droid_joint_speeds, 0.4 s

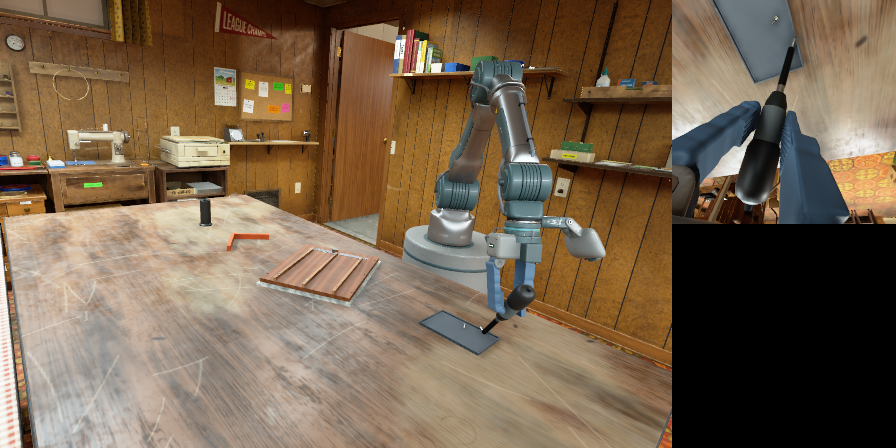R joints -43 29 100 5 38 -14, 463 425 866, 12 18 -98, -81 58 1, 30. Torso joints 54. Base. Camera 1193 682 1213, -64 -71 -28, -75 66 7

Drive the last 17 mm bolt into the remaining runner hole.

[0.00, 0.00, 0.01, -0.01, -0.03, 0.05, 0.76, 0.000, 0.000, 0.000, 0.000]
